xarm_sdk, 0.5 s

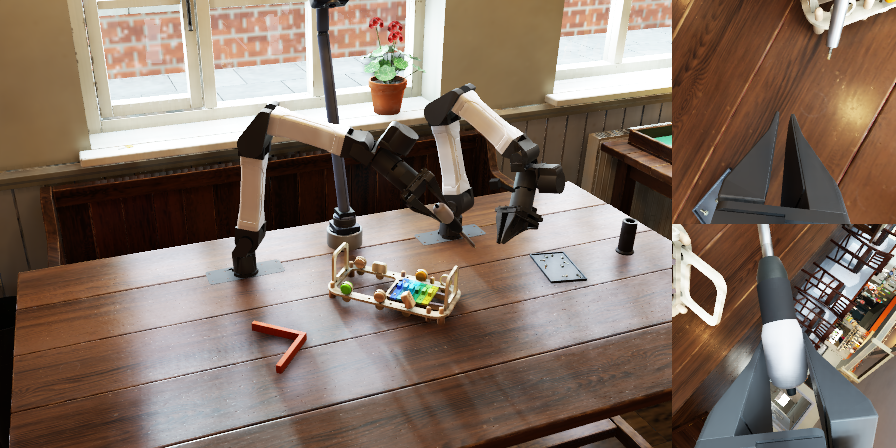R 344 116 224, 72 50 -48, -8 74 67, 34. L 325 294 114, 46 -45 -76, -88 -32 -35, 10. Camera 1708 -642 952, -84 30 -44, 34 94 -1
right.set_servo_cartesian([344.0, 115.6, 224.0, 125.5, 34.9, 147.1])
right.set_gripper_position(386)
left.set_servo_cartesian([325.3, 294.1, 114.3, -155.6, -33.0, -83.7])
left.set_gripper_position(118)

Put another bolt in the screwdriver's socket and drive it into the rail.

right.set_servo_cartesian([336.0, 100.8, 234.9, 148.9, 46.4, 183.0])
right.set_gripper_position(272)
left.set_servo_cartesian([357.6, 375.8, 83.9, -166.6, -11.4, -98.8])
left.set_gripper_position(116)
